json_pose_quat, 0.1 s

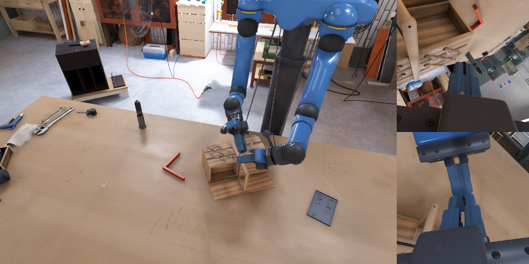R 672 96 234, 69 64 -34, 67 -38 64, 10. L 707 112 208, 10 -81 -58, 67 -37 64, 2. Base. Camera 1336 359 948, -60 -44 -67, -58 81 -1
{"right": {"position": [0.672, 0.096, 0.234], "rotation": [0.000, 0.601, 0.557, 0.573], "gripper": 0.010}, "left": {"position": [0.707, 0.112, 0.208], "rotation": [0.443, 0.818, 0.345, -0.123], "gripper": 0.002}, "base": [0.000, 0.000, 0.000]}

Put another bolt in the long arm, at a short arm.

{"right": {"position": [0.676, 0.096, 0.230]}, "left": {"gripper": 0.000}}
